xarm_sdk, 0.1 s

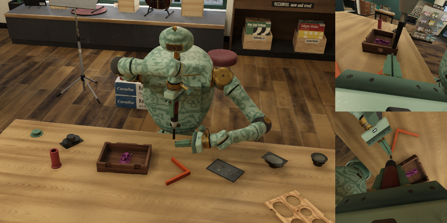R 511 40 262, 0 0 -100, 95 -30 0, 31. L 512 61 96, -1 -97 -24, -100 1 0, 2. Base. Camera 1918 236 1089, -86 -14 -50, -16 99 1
right.set_servo_cartesian([510.6, 40.3, 262.4, 179.7, 0.0, 72.4])
right.set_gripper_position(243)
left.set_servo_cartesian([511.9, 60.6, 95.5, 179.7, -76.4, -90.0])
left.set_gripper_position(15)
base.move(0.0, 0.0, 0.0)

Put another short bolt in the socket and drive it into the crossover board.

right.set_servo_cartesian([510.0, 40.6, 262.7, 179.8, 0.0, 69.4])
right.set_gripper_position(165)
left.set_servo_cartesian([511.2, 61.0, 94.8, 167.1, -76.4, -77.8])
left.set_gripper_position(21)
base.move(0.0, 0.2, 0.0)
